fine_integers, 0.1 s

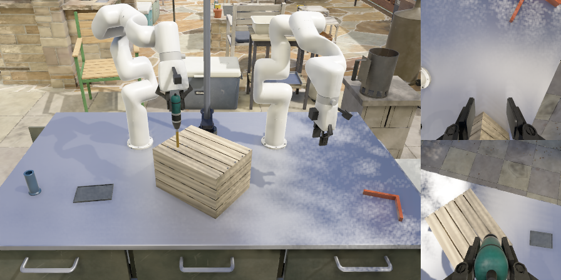R 416 -110 392, 42 10 -90, 26 -96 2, 34. L 401 431 249, 0 0 -100, 98 17 0, 50. Camera 1581 5 976, -85 1 -53, 1 100 0
41562,-10980,39247,-29938,-4057,-6839,3375,40124,43069,24898,20190,24051,-5,5040

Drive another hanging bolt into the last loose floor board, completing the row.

40607,-10214,38307,-30154,-4252,-7595,0,40125,43067,24907,20183,24055,-3,5041
